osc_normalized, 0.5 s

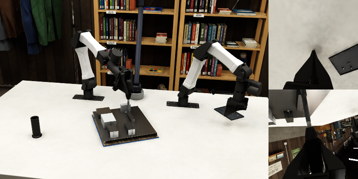R 302 1 167, 57 70 -43, -78 63 1, 33. L 267 519 62, 10 -9 -99, -97 22 -12, 1. Camera 1689 208 791, -91 -12 -40, -14 99 2

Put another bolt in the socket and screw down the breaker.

[-0.024, -0.008, 0.259, 0.034, -0.029, 0.019, 0.40, 0.416, -0.540, 0.050, -0.186, -0.110, -0.220, 1.00]
